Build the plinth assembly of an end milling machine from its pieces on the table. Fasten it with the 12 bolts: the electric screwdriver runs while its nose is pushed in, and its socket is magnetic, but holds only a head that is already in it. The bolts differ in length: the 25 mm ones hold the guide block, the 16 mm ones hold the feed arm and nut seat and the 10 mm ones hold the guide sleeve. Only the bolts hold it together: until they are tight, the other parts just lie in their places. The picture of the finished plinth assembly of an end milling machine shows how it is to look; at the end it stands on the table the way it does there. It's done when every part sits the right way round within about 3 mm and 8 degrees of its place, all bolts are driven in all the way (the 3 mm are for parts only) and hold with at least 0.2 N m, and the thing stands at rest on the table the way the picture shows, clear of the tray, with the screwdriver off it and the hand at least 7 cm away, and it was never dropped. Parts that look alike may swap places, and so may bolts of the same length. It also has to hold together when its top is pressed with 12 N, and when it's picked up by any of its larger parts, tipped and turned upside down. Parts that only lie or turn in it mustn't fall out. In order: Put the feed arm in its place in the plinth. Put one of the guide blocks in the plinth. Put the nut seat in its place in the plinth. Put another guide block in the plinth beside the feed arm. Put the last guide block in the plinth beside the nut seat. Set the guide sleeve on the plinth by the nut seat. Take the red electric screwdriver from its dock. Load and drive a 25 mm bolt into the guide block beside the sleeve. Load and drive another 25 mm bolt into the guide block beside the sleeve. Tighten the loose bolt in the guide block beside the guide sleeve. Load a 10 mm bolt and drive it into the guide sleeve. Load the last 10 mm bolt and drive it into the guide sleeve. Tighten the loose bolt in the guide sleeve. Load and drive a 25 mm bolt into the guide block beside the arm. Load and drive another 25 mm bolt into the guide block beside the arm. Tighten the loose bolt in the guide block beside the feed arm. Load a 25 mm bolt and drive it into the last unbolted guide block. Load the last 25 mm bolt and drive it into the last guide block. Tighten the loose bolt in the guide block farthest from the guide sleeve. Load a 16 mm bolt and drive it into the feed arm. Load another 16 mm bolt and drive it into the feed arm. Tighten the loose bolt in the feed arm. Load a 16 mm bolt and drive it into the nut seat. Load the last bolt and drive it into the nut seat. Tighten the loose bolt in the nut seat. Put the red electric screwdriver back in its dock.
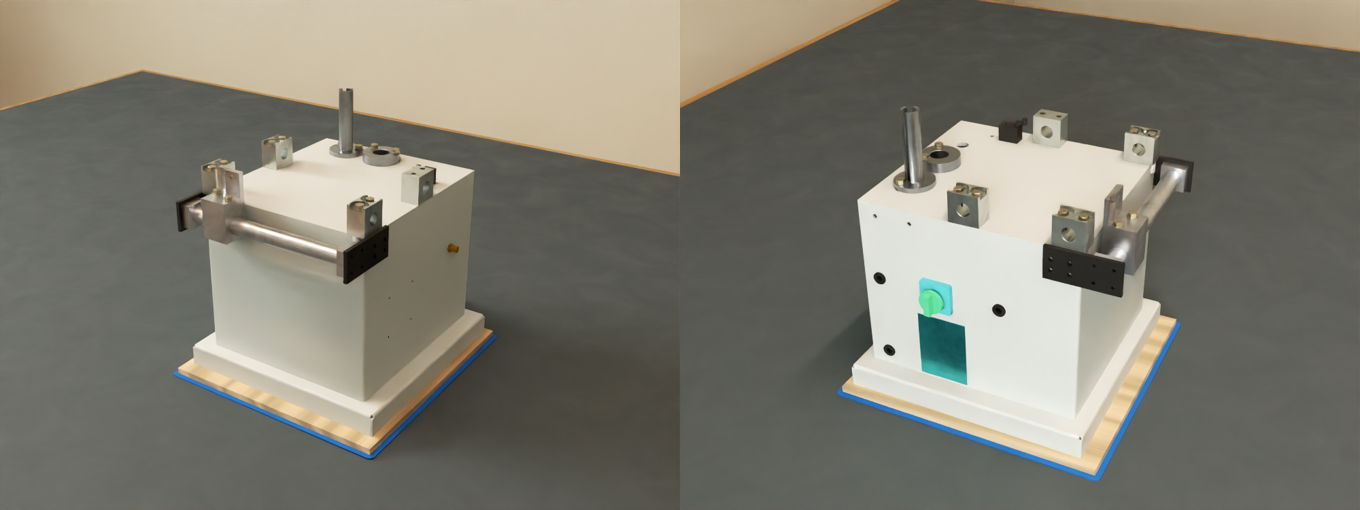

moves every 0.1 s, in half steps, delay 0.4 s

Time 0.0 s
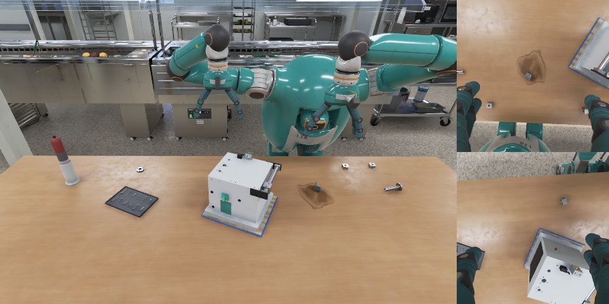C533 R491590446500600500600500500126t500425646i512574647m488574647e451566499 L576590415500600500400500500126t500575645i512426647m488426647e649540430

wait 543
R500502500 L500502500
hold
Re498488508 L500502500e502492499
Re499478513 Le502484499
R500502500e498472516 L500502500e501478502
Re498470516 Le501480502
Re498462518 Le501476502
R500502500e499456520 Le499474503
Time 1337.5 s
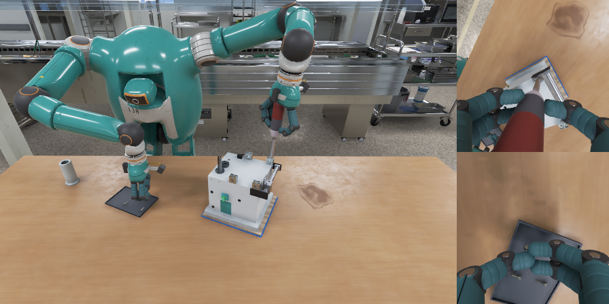C533 R430647408500600500500500400000t500494629i512503630m488504630e359571424 L534586412492599513554515417022t500520629i512483630m488480630e550521478

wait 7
Li500512494
hold
hold
hold
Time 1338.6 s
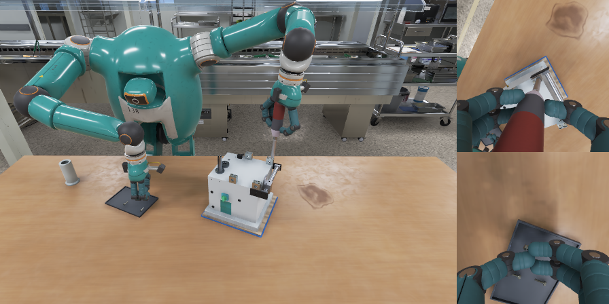C533 R430647408500600500500500400000t500494629i512503630m488504630e359572424 L535586411492599513554515417021t500520629i512483630m488480630e550521478

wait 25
Lm500511494
hold
hold
hold
hold
hold
hold
hold
hold
hold
L500500500
L500502500501500497500
L499504498
hold
L500500500499500498500
L500500500
L500500500
L500502500
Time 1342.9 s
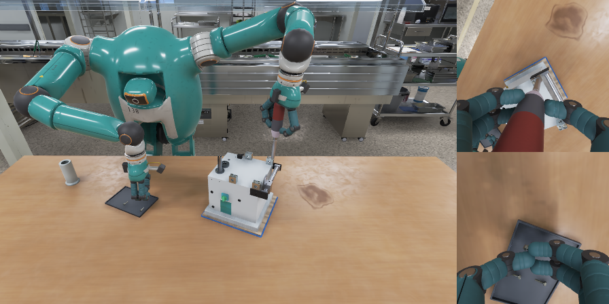C533 R430647408500600500500500400000t500494629i512503630m488504630e359572424 L534587411493599513554515417021t500520629i512483630m488480630e550521477

L500504500
hold
L500506500
L500508500
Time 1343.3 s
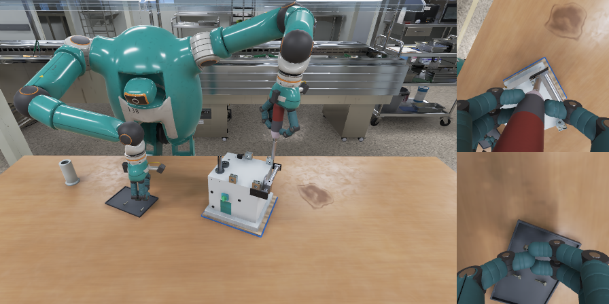C533 R430647408500600500500500400000t500494629i512503630m488504630e359572424 L534588411494599513554514417021t500520629i512483630m488480630e550521477

L501508502
L501508502
L501508502
hold
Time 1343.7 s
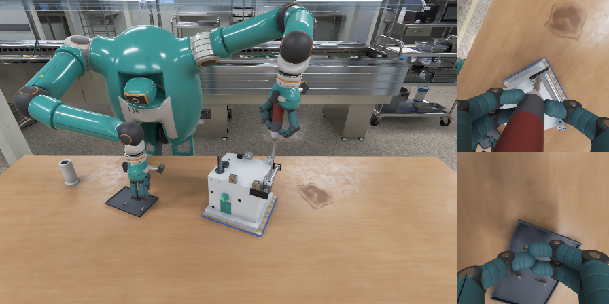C533 R430647408500600500500500400000t500494629i512503630m488504630e359572424 L534588411494599513554514417021t500520629i512483630m488480630e550521477

L503508501
L503510501m500511494
L500512500
L501512502
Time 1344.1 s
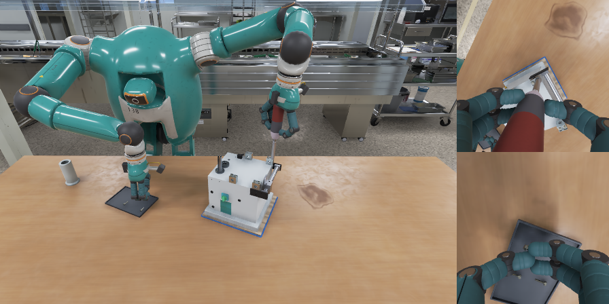C533 R430647409500600500500500400000t500494629i512503630m488504630e359572424 L534588411493599513554514417021t500520628i512483630m488479629e550522477

L503512501
L502500499
hold
hold
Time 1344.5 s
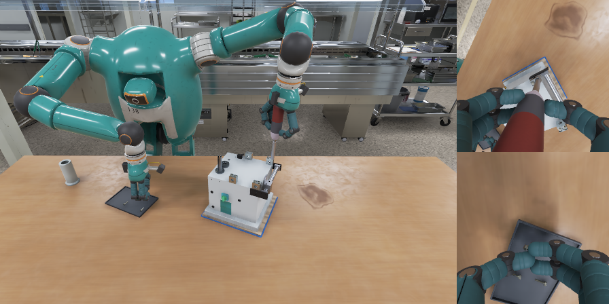C533 R430647409500600500500500400000t500494629i512503630m488504630e359572424 L534589411493599513554514417021t500519628i512483630m488479629e550522477

hold
hold
hold
hold
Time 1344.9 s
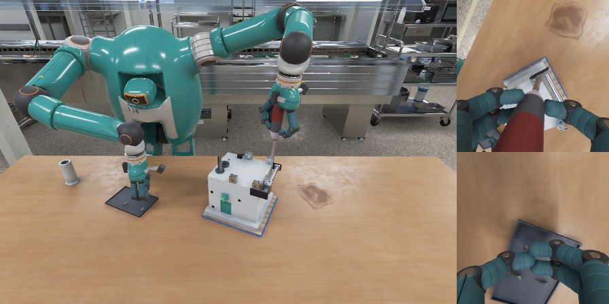C533 R430648408500600500500500400000t500494629i512503630m488504630e359572424 L534588411494599513554514417021t500520628i512483630m488479629e550522477

hold
hold
hold
hold
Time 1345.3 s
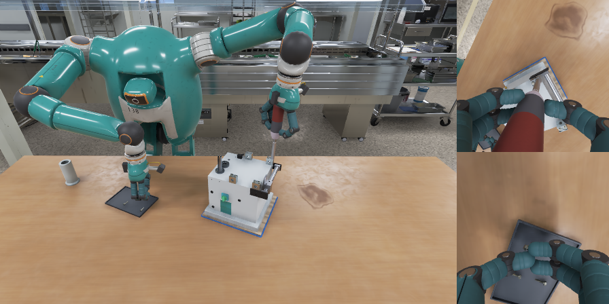C533 R430647408500600500500500400000t500494629i512503630m488504630e359572424 L534588411494599513554514417021t500519628i512483630m488479629e550522477

hold
hold
hold
hold
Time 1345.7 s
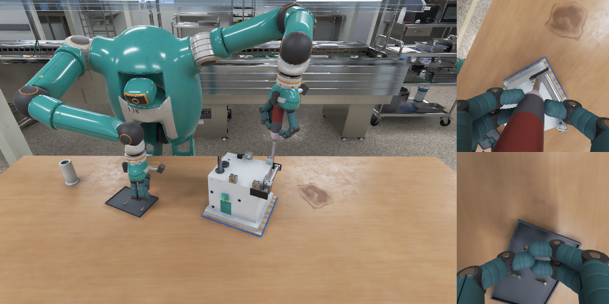C533 R430647408500600500500500400000t500494629i512503630m488504630e359572424 L534588411494599513554514417021t500519628i512483630m488479629e550522477

hold
hold
hold
hold
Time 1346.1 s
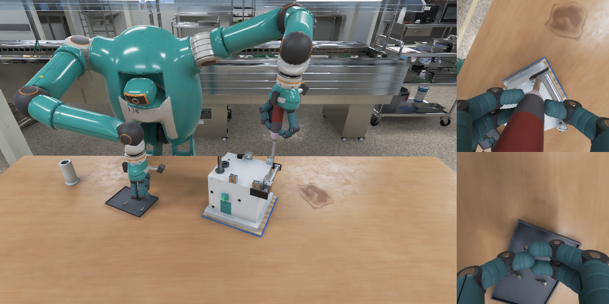C533 R430647408500600500500500400000t500494629i512503630m488504630e359572424 L534588411494599513554514417021t500519628i512483630m488479629e550522477

hold
hold
hold
hold
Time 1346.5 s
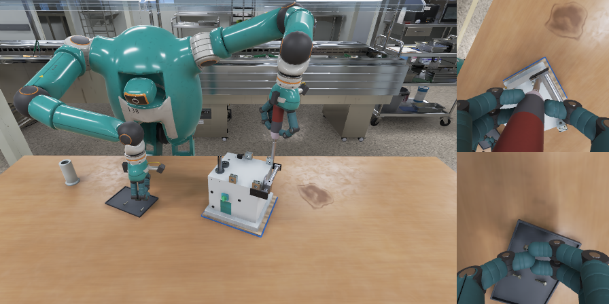C533 R430647408500600500500500400000t500494629i512503630m488504630e359572424 L534588411494599513554514417021t500519628i512483630m488479629e550522477

hold
hold
hold
hold
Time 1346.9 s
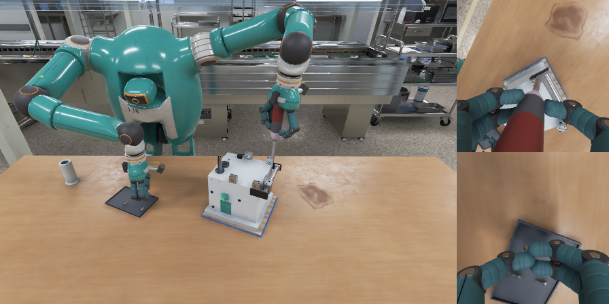C533 R430647408500600500500500400000t500494629i512503630m488504630e359572424 L534588411493599513554514417021t500519628i512483630m488479629e550522477

hold
hold
hold
hold
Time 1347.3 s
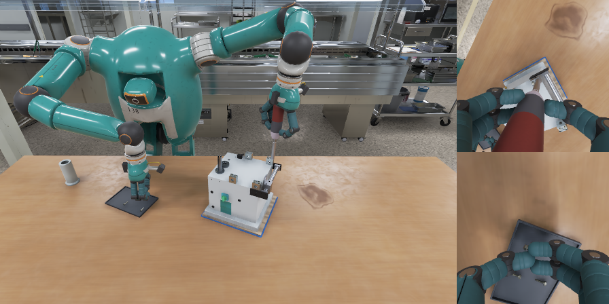C533 R430647408500600500500500400000t500494629i512503630m488504630e359572424 L534588411493599513554514417021t500519628i512483630m488479629e550522477

hold
hold
hold
hold
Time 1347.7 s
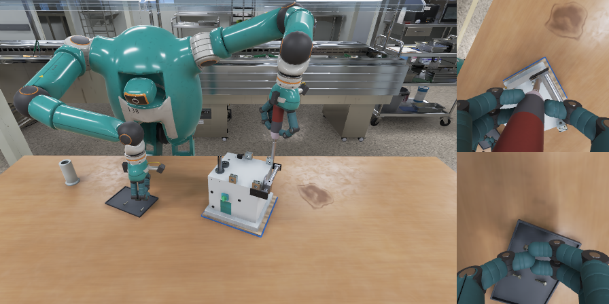C533 R430647408500600500500500400000t500494629i512503630m488504630e359572424 L534588411493599513554514417021t500519628i512483630m488479629e550522477

hold
hold
hold
hold
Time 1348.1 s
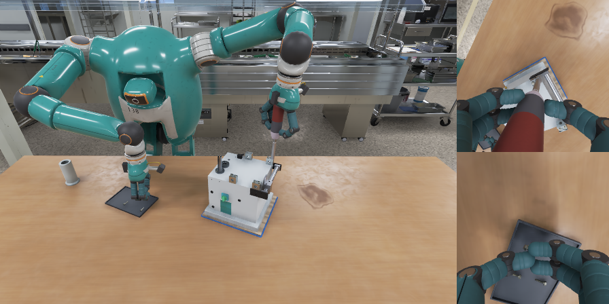C533 R430647408500600500500500400000t500494629i512503630m488504630e359572424 L534588411493599513554514417021t500519628i512483630m488479629e550522477

hold
hold
hold
hold
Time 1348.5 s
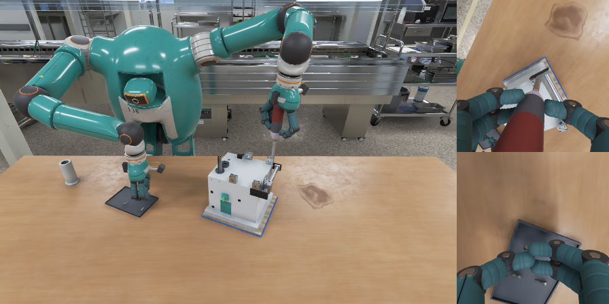C533 R430647408500600500500500400000t500494629i512503630m488504630e359572424 L534588411493599513554514417021t500519628i512483630m488479629e550522477

hold
hold
hold
hold
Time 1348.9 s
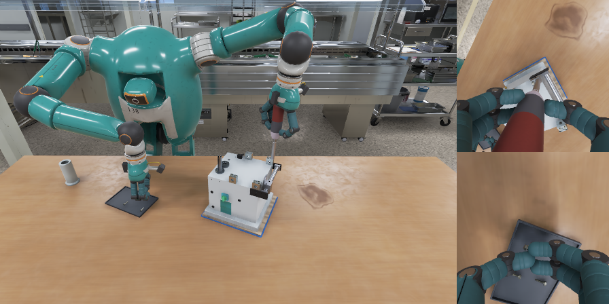C533 R430647408500600500500500400000t500494629i512503630m488504630e359572424 L534588411493599513554514417021t500519628i512483630m488479629e550522477

hold
hold
hold
hold
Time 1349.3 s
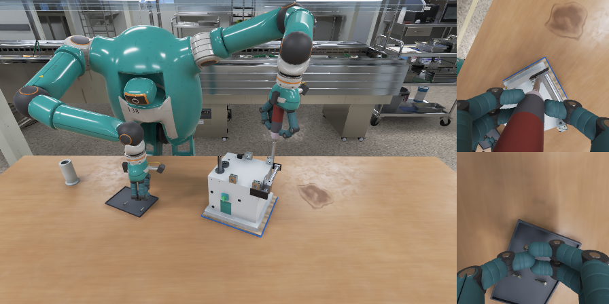C533 R430647408500600500500500400000t500494629i512503630m488504630e359572424 L534588411493599513554514417021t500519628i512483630m488479629e550522477

hold
hold
hold
hold
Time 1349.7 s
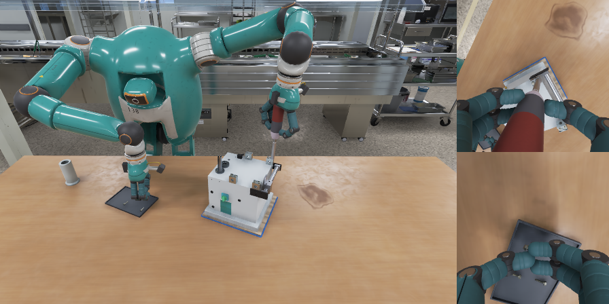C533 R430647408500600500500500400000t500494629i512503630m488504630e359572424 L534588411493599513554514417021t500519628i512483630m488479629e550522477

hold
hold
hold
hold
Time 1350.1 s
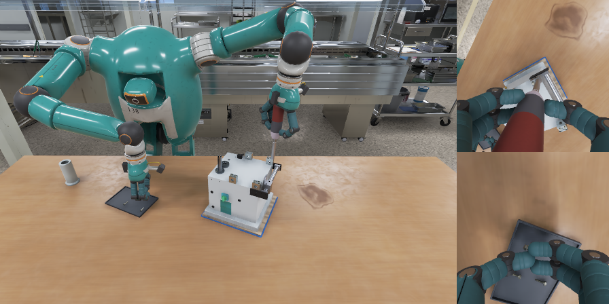C533 R430647408500600500500500400000t500494629i512503630m488504630e359572424 L534588411493599513554514417021t500519628i512483630m488479629e550522477

hold
L501506502
L500508500
L502510499
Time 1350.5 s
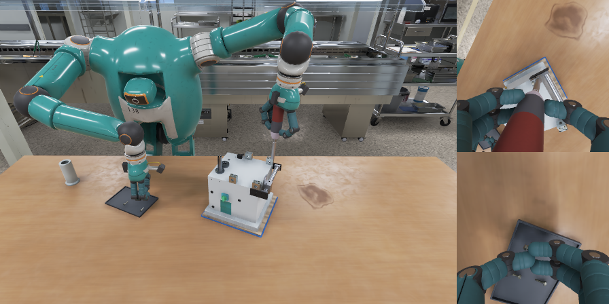C533 R430647408500600500500500400000t500494629i512503630m488504630e359572424 L534588411493599513554514417021t500519628i512483630m488479629e550522477

hold
L501510502
hold
hold
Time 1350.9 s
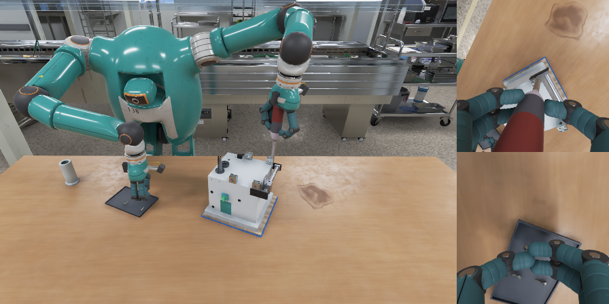C533 R430647408500600500500500400000t500494629i512503630m488504630e359572424 L534589411494599513554514417021t500519628i512483630m488479629e550522477

hold
hold
hold
hold
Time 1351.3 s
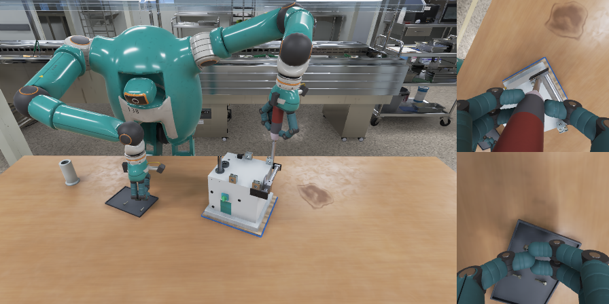C533 R430647408500600500500500400000t500494629i512503630m488504630e359572424 L534589411494599513554514417021t500519628i512483630m488479629e550522477

L501508502
hold
hold
hold
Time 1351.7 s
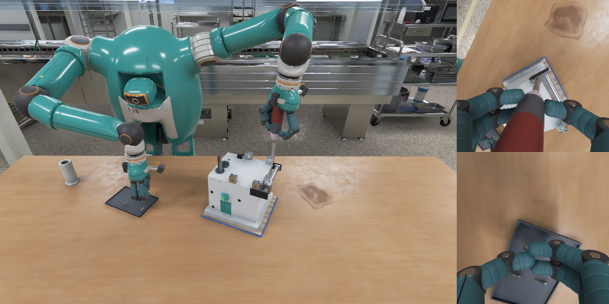C533 R430647409500600500500500400000t500494629i512503630m488504630e359572424 L534589411494599513554514417021t500519628i512483630m488479629e550522477

L500508500
hold
hold
hold
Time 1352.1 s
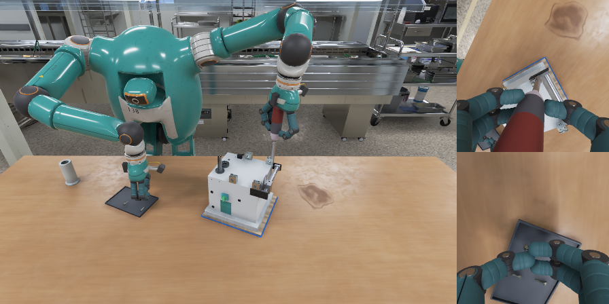C533 R430647408500600500500500400000t500494629i512503630m488504630e359572424 L534589411494599513554514417021t500519628i512483630m488479629e550522477

hold
hold
hold
hold
